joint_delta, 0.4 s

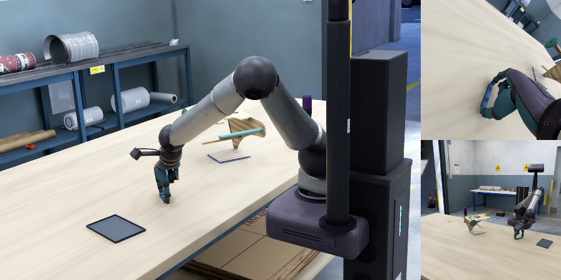R joints -80 43 -64 110 10 29 57, 499 161 14, 0 0 -100, 82 -57 0, 41, tips 15 9 124, 15 85 125, 7 45 63, -10 42 56, -22 41 51. Torso joints 497. Base. Camera -556 1250 622, 60 -75 -28, -79 -60 -6

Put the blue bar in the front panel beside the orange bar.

R486480479495487522496485t501504500i500495500m500500500r499501500l500500500 B500500500
